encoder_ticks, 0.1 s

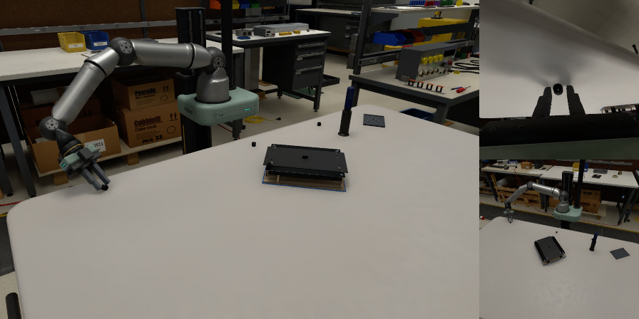R joints 92 74 29 59 16 67 -118, 310 -580 21, 61 36 -70, -50 87 0, 25. Torso joints 497. Base. Camera 1298 -766 576, -72 52 -46, 59 81 1
3095,2888,2375,2717,2226,2812,710,25,497,0,0,2048

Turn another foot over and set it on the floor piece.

3094,2890,2374,2714,2226,2812,710,25,497,0,0,2048
